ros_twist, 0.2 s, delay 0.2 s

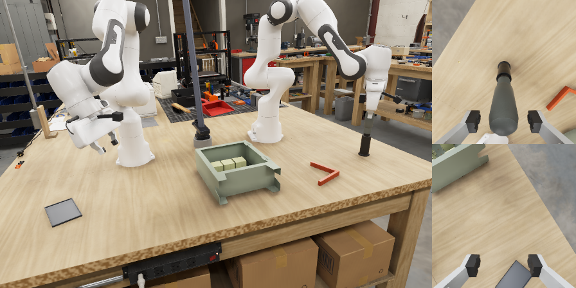R 479 -429 249, 22 38 -90, 87 -50 0, 62. L 434 668 203, -1 0 -100, 70 -71 -1, 62. Camera 1413 -333 582, -89 26 -37, 30 95 -5

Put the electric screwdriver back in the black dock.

right_twist: {linear: {x: 0.001, y: 0.002, z: 0.000}, angular: {x: 0.00, y: 0.00, z: 0.00}}
right_gripper: {position: 0.062}
left_twist: {linear: {x: 0.000, y: 0.000, z: 0.076}, angular: {x: 0.00, y: 0.00, z: 0.00}}
left_gripper: {position: 0.062}
